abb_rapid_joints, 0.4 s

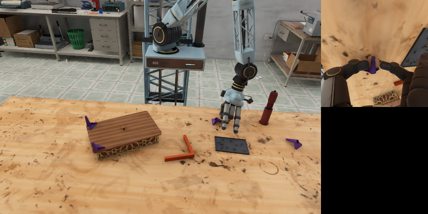R joints -48 39 4 125 -49 28 97, 440 329 23, 20 -25 -95, 98 2 21, 26, tips 0 -26 158, 30 123 159, 0 24 160, -30 124 157. Torso joints 480. Camera 1359 60 702, -83 -6 -56, -8 100 2
MoveAbsJ [-47.6,39.3,3.6,125.5,-49.1,27.7,97.0], vmax, fine, tool0;
g_MoveTo 26.0;
Set_thumb [0.0,-25.7,157.6];
Set_index [30.3,122.9,158.7];
Set_middle [0.0,23.6,160.0];
Set_ring [-30.3,124.3,157.4];
Set_torso [479.9];

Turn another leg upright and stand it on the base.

MoveAbsJ [-49.0,41.2,2.3,125.3,-52.1,26.1,100.9], vmax, fine, tool0;
Set_thumb [0.0,-26.5,157.8];
Set_index [30.3,125.2,156.7];
Set_middle [0.0,23.5,160.1];
Set_ring [-30.3,124.6,157.1];
